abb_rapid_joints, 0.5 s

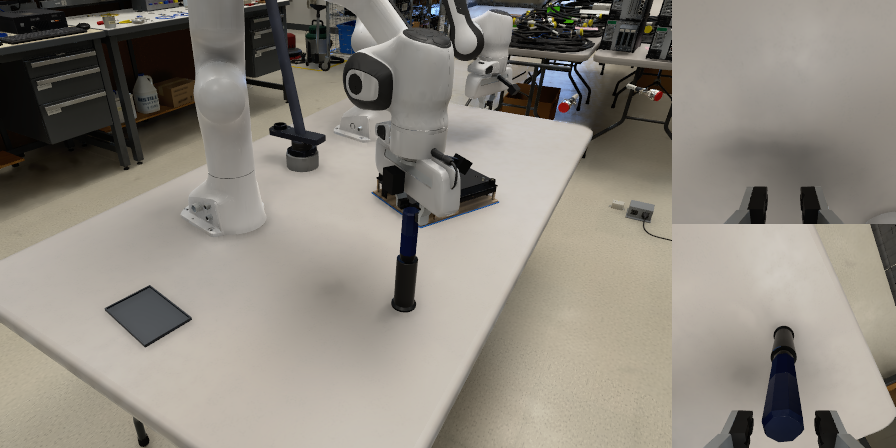R joints 44 4 -52 135 4 42 -69, 557 -432 972, 0 0 -100, 85 -53 0, 46. L joints -5 -6 -18 162 -5 24 -38, 401 501 891, 0 1 -100, -34 -94 -1, 24. Camera 842 -1113 1375, -47 72 -51, 84 54 -1
T_ROB_R: MoveAbsJ [44.3,3.6,-52.4,135.4,4.0,42.5,-69.1], vmax, fine, tool0;
T_ROB_R: g_MoveTo 46.1;
T_ROB_L: MoveAbsJ [-4.8,-6.1,-18.5,162.1,-5.3,23.7,-38.3], vmax, fine, tool0;
T_ROB_L: g_MoveTo 24.5;

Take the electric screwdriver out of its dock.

T_ROB_R: MoveAbsJ [44.5,9.1,-52.4,136.3,11.5,38.7,-82.8], vmax, fine, tool0;
T_ROB_L: MoveAbsJ [-4.8,-6.1,-18.5,162.1,-5.2,23.7,-38.4], vmax, fine, tool0;
